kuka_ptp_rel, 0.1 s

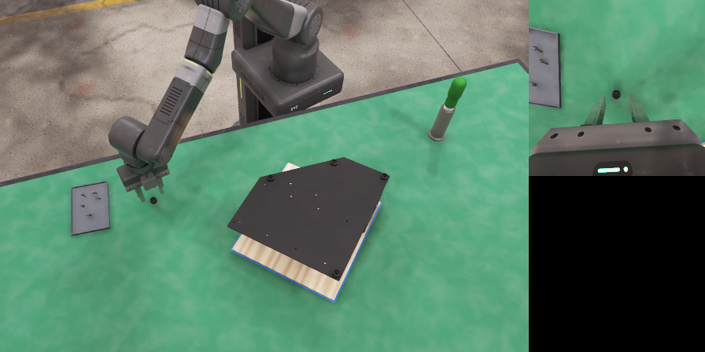R joints 64 56 63 0 61 -61, 270 -588 38, -1 0 -100, 5 100 0, 40. Torso joints 380. Camera 996 -699 1057, -49 31 -81, 53 85 0

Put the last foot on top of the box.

PTP_REL {A1 0.01, A2 0.21, A3 -0.28, A4 0.01, A5 0.14, A6 -0.02}
GRIP(32.5)
